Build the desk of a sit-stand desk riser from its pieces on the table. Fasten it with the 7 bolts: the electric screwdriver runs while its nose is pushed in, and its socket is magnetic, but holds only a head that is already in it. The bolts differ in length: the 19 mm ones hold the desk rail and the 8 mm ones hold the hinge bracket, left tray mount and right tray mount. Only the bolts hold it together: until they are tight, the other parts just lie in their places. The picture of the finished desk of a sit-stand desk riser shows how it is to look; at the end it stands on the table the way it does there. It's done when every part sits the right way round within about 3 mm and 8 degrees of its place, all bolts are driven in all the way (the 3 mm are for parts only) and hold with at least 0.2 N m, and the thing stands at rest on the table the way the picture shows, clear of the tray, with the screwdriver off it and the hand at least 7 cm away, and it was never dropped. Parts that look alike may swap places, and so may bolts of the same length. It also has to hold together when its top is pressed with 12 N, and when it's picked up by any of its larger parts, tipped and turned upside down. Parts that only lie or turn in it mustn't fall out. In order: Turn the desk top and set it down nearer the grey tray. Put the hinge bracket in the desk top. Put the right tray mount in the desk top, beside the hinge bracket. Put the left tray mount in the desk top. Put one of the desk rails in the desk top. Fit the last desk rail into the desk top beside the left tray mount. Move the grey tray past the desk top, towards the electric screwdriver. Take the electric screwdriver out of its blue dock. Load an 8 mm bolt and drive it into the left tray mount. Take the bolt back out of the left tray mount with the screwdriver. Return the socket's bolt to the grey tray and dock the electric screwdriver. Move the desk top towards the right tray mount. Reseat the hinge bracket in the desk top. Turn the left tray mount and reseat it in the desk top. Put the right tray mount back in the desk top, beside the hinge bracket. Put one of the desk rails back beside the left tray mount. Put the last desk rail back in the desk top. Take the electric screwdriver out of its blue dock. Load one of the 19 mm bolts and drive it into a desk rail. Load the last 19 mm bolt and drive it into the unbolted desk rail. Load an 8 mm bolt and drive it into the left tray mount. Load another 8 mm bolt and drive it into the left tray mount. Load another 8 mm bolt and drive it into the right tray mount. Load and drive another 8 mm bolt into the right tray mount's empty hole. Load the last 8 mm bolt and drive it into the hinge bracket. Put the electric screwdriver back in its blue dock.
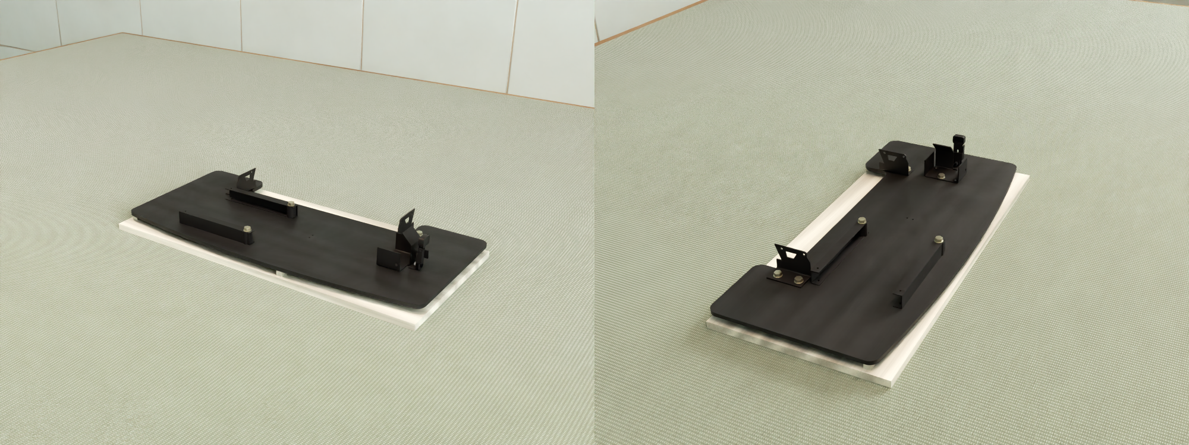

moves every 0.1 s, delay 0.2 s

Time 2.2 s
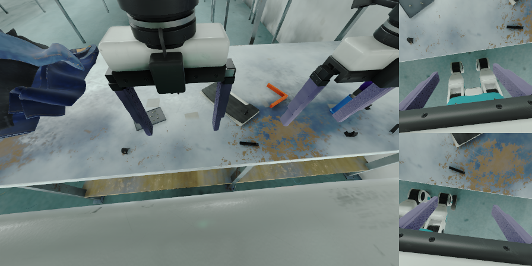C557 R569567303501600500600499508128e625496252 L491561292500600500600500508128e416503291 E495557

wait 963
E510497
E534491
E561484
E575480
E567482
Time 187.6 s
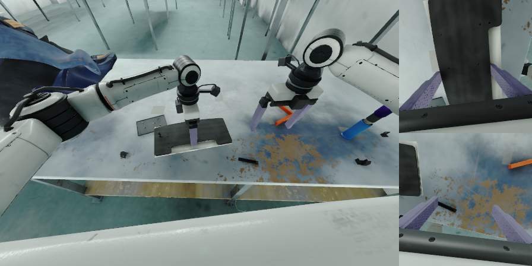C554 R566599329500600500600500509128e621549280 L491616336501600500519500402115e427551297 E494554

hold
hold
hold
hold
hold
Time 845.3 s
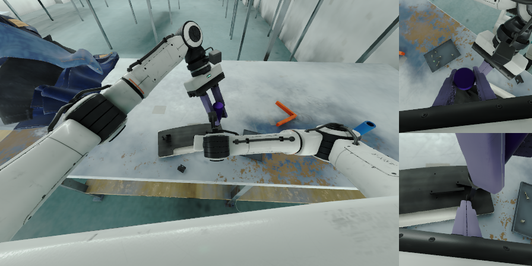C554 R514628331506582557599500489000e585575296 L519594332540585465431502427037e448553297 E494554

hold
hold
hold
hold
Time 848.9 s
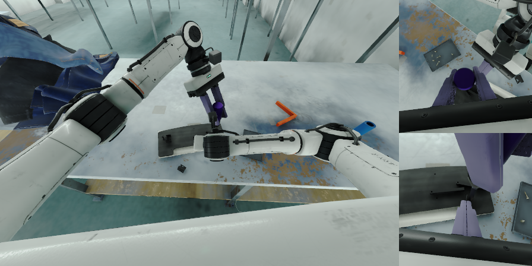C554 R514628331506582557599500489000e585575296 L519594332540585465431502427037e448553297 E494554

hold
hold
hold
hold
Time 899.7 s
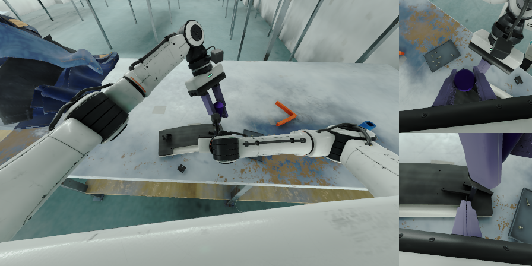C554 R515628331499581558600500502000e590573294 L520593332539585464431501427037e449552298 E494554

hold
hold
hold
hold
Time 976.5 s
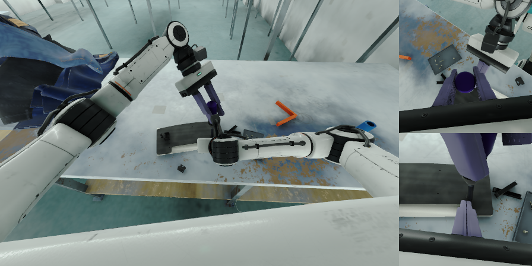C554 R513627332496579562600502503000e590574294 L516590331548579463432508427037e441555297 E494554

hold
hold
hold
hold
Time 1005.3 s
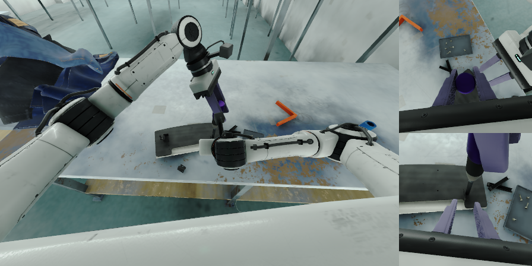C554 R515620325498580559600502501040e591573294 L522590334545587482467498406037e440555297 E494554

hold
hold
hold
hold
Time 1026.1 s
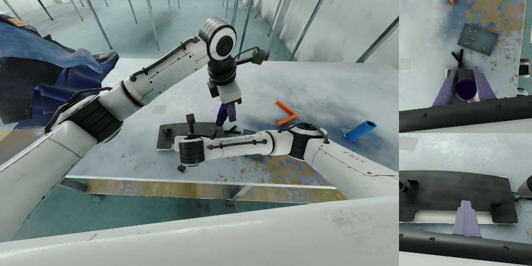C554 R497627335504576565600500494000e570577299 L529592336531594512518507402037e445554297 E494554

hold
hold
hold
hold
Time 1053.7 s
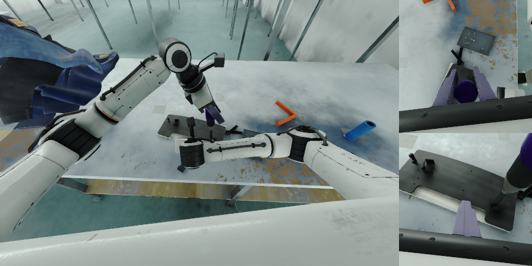C554 R497630335504575566600501494000e569579298 L519595337550586509519499402037e428565293 E494554

hold
hold
hold
hold
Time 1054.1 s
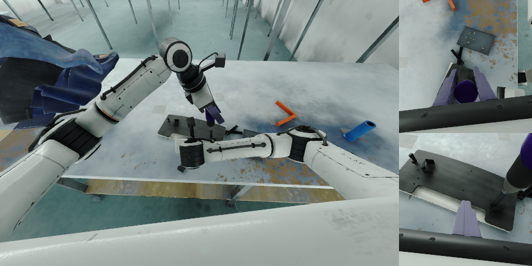C554 R497630335504575566600501494000e569579298 L519595337549587509519499402037e428565293 E494554

hold
hold
hold
hold
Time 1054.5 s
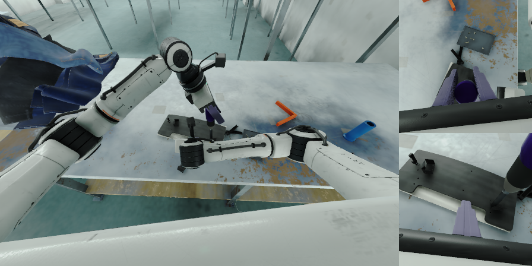C554 R497630335504575566600501494000e569579298 L519595337549587509519500402037e428565293 E494554

hold
hold
hold
hold
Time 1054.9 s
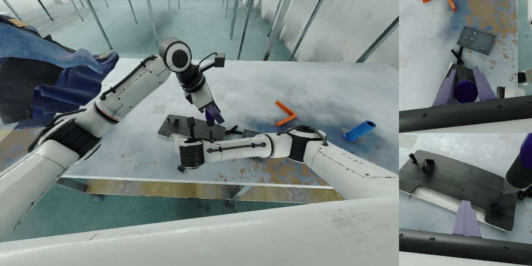C554 R497630335504575566600501494000e569579298 L519595337549586509519499402037e428565293 E494554

hold
hold
hold
hold
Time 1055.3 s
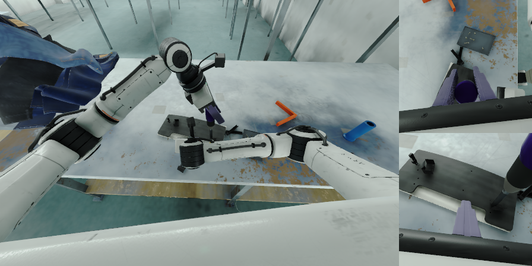C554 R497630335504575566600501494000e569579298 L519595337549586509519500402037e428565293 E494554

hold
hold
hold
hold
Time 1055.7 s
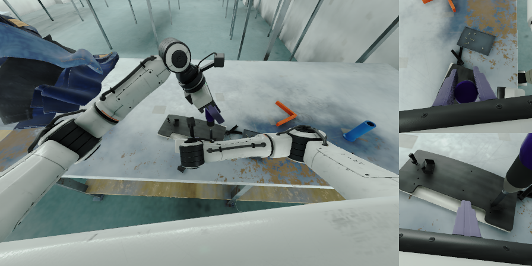C554 R497630335504575566600501494000e569579298 L519595337550586509519499402037e428565293 E494554

hold
hold
hold
hold
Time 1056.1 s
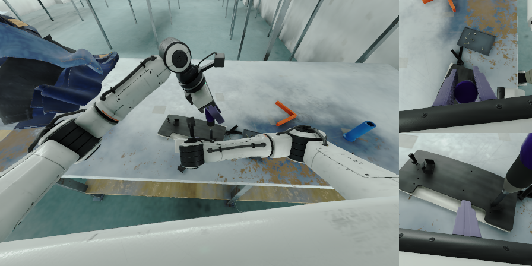C554 R497630335504575566600501494000e569579298 L519595337549586509519500402037e428565293 E494554

hold
hold
hold
hold
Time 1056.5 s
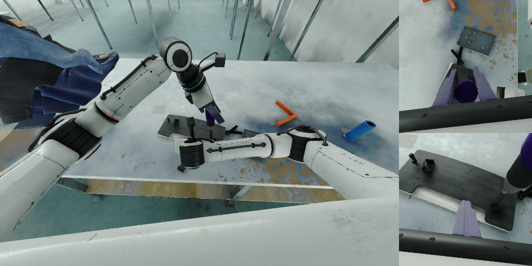C554 R497630335504575566600501494000e569579298 L519595337549587509519499402037e428565293 E494554

hold
hold
hold
hold
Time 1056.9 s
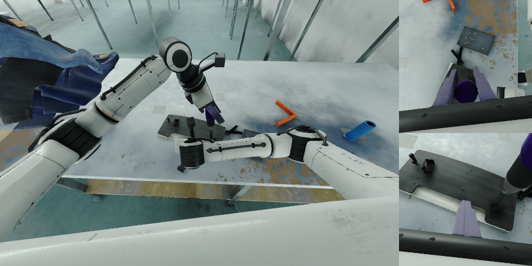C554 R497630335504575566600501494000e569579298 L519595337549586509519499402037e428565293 E494554

hold
hold
hold
hold
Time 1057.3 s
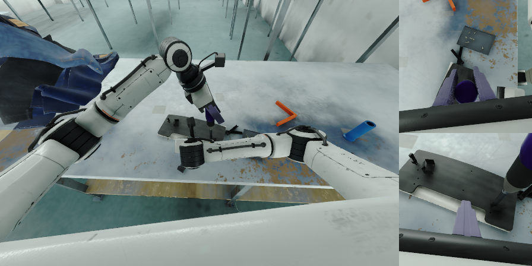C554 R497630335504575566600501494000e569579298 L519595337549587509519499402037e428565293 E494554

hold
hold
hold
hold
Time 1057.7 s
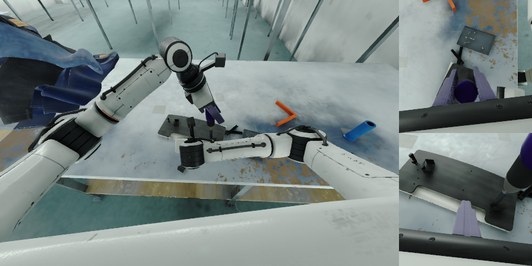C554 R497630335504575566600501494000e569579298 L519595337549587509519499402037e428565293 E494554

hold
hold
hold
hold
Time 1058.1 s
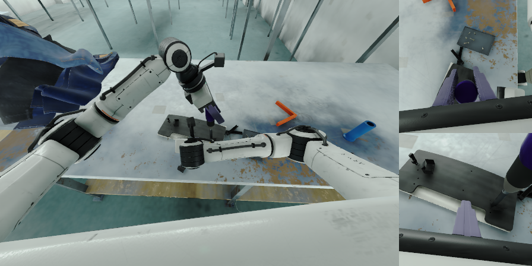C554 R497630335504575566600501494000e569579298 L519595337549586509519499402037e428565293 E494554

hold
hold
hold
hold
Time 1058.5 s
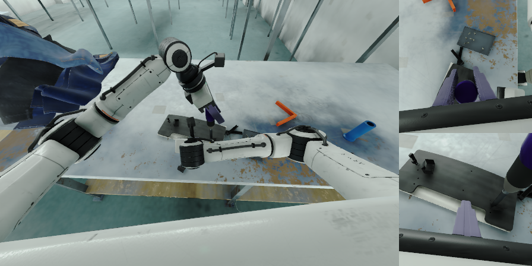C554 R497630335504575566600501494000e569579298 L519595337549586509519499402037e428565293 E494554

hold
hold
hold
hold
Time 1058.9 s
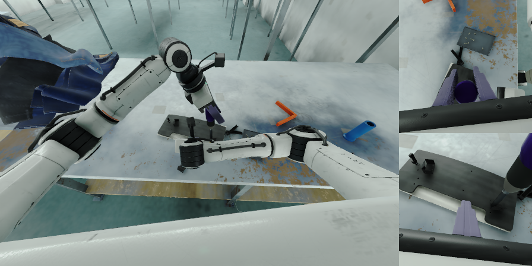C554 R497630335504575566600501494000e569579298 L519595337550586509519499402037e428565293 E494554

hold
hold
hold
hold
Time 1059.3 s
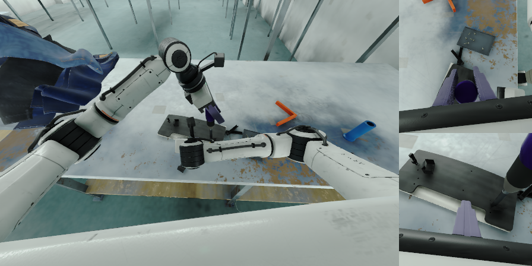C554 R497630335504575566600501494000e569579298 L519595337550586509519499402037e428565293 E494554

hold
hold
R501505499
R501497496
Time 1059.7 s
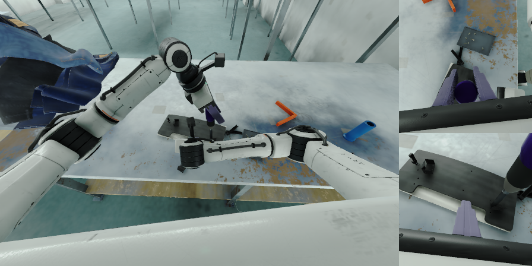C554 R497630335504575566600501494000e569579298 L519595337550586509519499402037e428565293 E494554

R502487491498499500500
R504476490499497500500
R510475490499492499500e519486505
R523484494498483499500
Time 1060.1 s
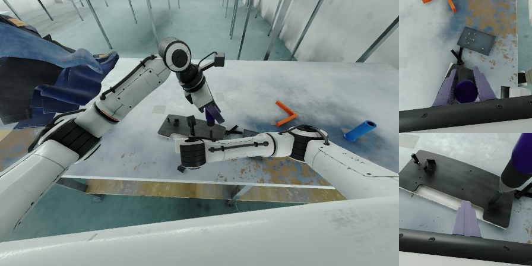C554 R498625332503576564600500495000e570578298 L519595337550586509519499402037e428565293 E494554

R533493497497475499500
R538497496497471498500
R539498495496471498500
R539499494496471498500e569459462
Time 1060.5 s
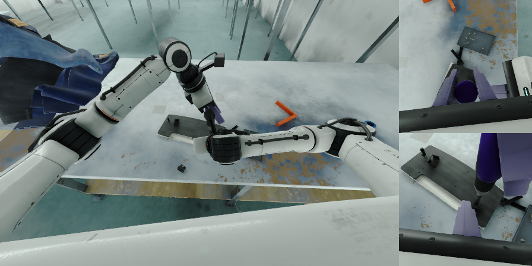C554 R509619329486578560597499524000e589570297 L519595337549587509519499402037e428565293 E494554

R537500495496472499500
R529505498497475499500
R518511503498480500500
R505515507499489500500
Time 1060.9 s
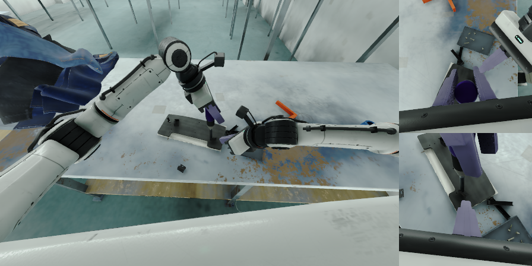C554 R525619327465582545578499563000e619554281 L519594337550586509519499402037e428565293 E494554

R495516509
R491516508
R492514507
R496511504
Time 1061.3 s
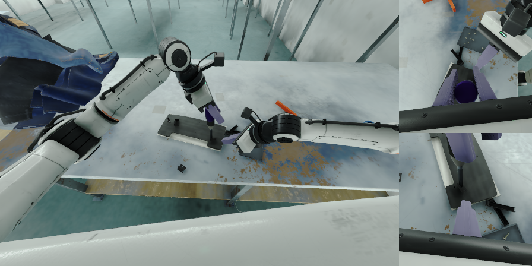C554 R527625330458582539568500573000e623551276 L519594337550586509519499402037e428565293 E494554

R498508502
R501511500
R501514500
R501517500
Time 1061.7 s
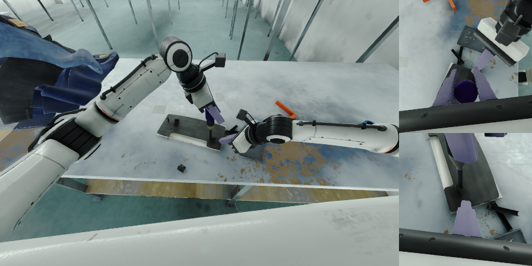C554 R525628332458582539568500573000e620554279 L519595337549587510519500402037e428565293 E494554

R501520500
R501523500
R500525500
hold
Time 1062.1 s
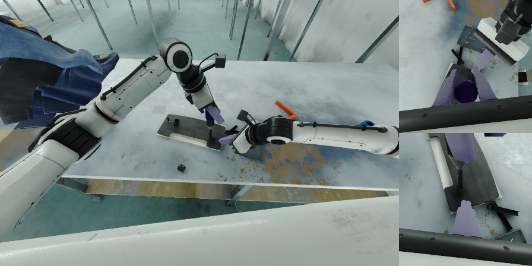C554 R525628332457581540568500573000e620554279 L519595337549587510519501402037e428565294 E494554

hold
hold
hold
hold
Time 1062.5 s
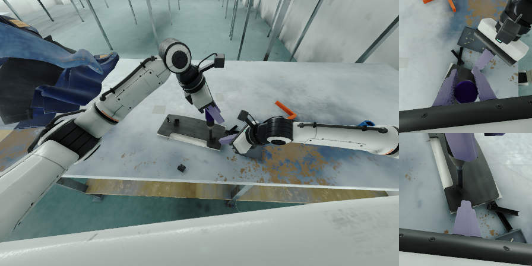C554 R525628333457581540568500573000e621554279 L519595338549586510519501402037e428566294 E494554

R500525500
hold
hold
hold
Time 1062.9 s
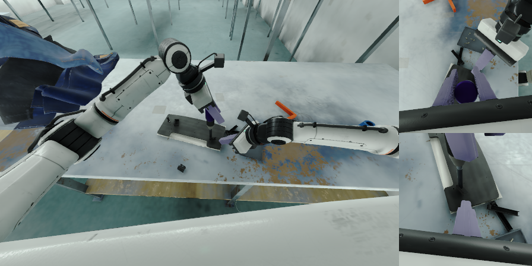C554 R525628333457581540568500573000e621554279 L519595338549586510519501402036e428566294 E494554

hold
hold
hold
hold
